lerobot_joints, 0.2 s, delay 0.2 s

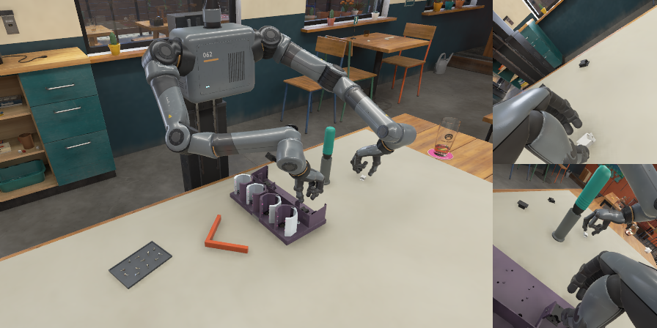R joints 39 14 -36 80 63 -77 -50, 558 40 79, 0 0 -100, -7 100 0, 23, tips 17 27 123, 25 66 125, 6 66 125, -13 40 67. L joints 47 47 -52 57 88 -108 -149, 519 383 38, 0 1 -100, 96 28 1, 27, tips 17 -25 124, 25 -68 125, 6 -68 125, -13 -40 67. Torso joints 678. Base. Camera 1192 -603 731, -72 47 -51, 55 84 -1
{"right_j1.pos": 39.3, "right_j2.pos": 14.2, "right_j3.pos": -36.4, "right_j4.pos": 80.0, "right_j5.pos": 63.2, "right_j6.pos": -77.4, "right_j7.pos": -50.2, "right_grip.pos": 24, "right_thumb_x.pos": 17.3, "right_thumb_y.pos": 26.7, "right_thumb_z.pos": 123.4, "right_index_x.pos": 25.3, "right_index_y.pos": 66.4, "right_index_z.pos": 124.6, "right_middle_x.pos": 5.6, "right_middle_y.pos": 66.1, "right_middle_z.pos": 124.5, "right_ring_x.pos": -13.1, "right_ring_y.pos": 40.3, "right_ring_z.pos": 67.0, "left_j1.pos": 47.1, "left_j2.pos": 47.1, "left_j3.pos": -51.8, "left_j4.pos": 56.8, "left_j5.pos": 88.0, "left_j6.pos": -107.7, "left_j7.pos": -149.3, "left_grip.pos": 28, "left_thumb_x.pos": 17.1, "left_thumb_y.pos": -25.2, "left_thumb_z.pos": 124.0, "left_index_x.pos": 25.4, "left_index_y.pos": -68.2, "left_index_z.pos": 124.9, "left_middle_x.pos": 5.6, "left_middle_y.pos": -68.3, "left_middle_z.pos": 124.5, "left_ring_x.pos": -13.1, "left_ring_y.pos": -40.3, "left_ring_z.pos": 66.7, "t1.pos": 677.9, "forward.pos": 0.0, "left.pos": 0.0, "turn_left.pos": 0.0}

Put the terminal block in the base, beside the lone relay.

{"right_j1.pos": 39.3, "right_j2.pos": 14.2, "right_j3.pos": -36.4, "right_j4.pos": 80.1, "right_j5.pos": 63.2, "right_j6.pos": -77.4, "right_j7.pos": -50.2, "right_grip.pos": 24, "right_thumb_x.pos": 17.2, "right_thumb_y.pos": 26.9, "right_thumb_z.pos": 123.4, "right_index_x.pos": 24.9, "right_index_y.pos": 66.9, "right_index_z.pos": 125.0, "right_middle_x.pos": 5.6, "right_middle_y.pos": 66.2, "right_middle_z.pos": 124.5, "right_ring_x.pos": -13.3, "right_ring_y.pos": 41.0, "right_ring_z.pos": 66.7, "left_j1.pos": 47.1, "left_j2.pos": 44.1, "left_j3.pos": -52.4, "left_j4.pos": 51.2, "left_j5.pos": 87.0, "left_j6.pos": -105.5, "left_j7.pos": -150.8, "left_grip.pos": 28, "left_thumb_x.pos": 17.3, "left_thumb_y.pos": -25.3, "left_thumb_z.pos": 124.0, "left_index_x.pos": 25.4, "left_index_y.pos": -68.2, "left_index_z.pos": 124.9, "left_middle_x.pos": 5.6, "left_middle_y.pos": -68.3, "left_middle_z.pos": 123.9, "left_ring_x.pos": -13.1, "left_ring_y.pos": -39.6, "left_ring_z.pos": 66.7, "t1.pos": 677.9, "forward.pos": 0.0, "left.pos": 0.0, "turn_left.pos": 0.0}
